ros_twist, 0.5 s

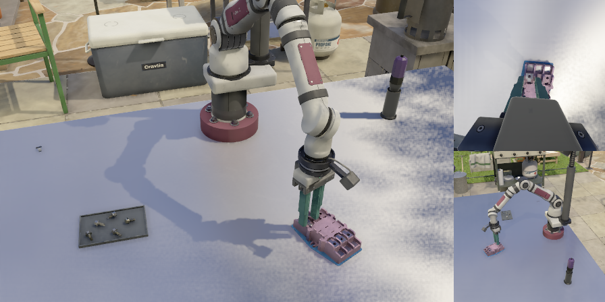R 457 49 48, 0 1 -100, -36 93 1, 24. Camera 1089 -298 744, -78 21 -59, 27 96 -1

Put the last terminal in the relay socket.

twist: {linear: {x: -0.007, y: -0.024, z: 0.039}, angular: {x: 0.00, y: 0.02, z: 0.02}}
gripper: {position: 0.024}
